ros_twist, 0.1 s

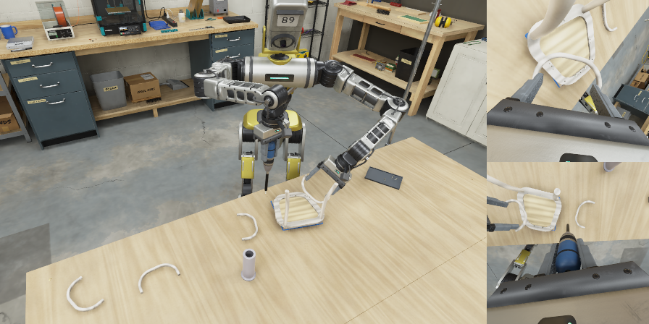R 515 -49 298, 0 -1 -100, 64 -77 1, 35. L 441 154 104, -2 -55 -84, -41 -76 51, 91. Base. Camera 1369 -120 907, -80 -1 -60, -3 100 2

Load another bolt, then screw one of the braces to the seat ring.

right_twist: {linear: {x: 0.000, y: 0.000, z: 0.000}, angular: {x: 0.00, y: 0.00, z: 0.00}}
right_gripper: {position: 0.025}
left_twist: {linear: {x: 0.019, y: -0.046, z: -0.001}, angular: {x: -0.28, y: 0.60, z: 1.02}}
left_gripper: {position: 0.099}
cmd_vel: {linear: {x: 0.000, y: 0.000}, angular: {z: 0.00}}
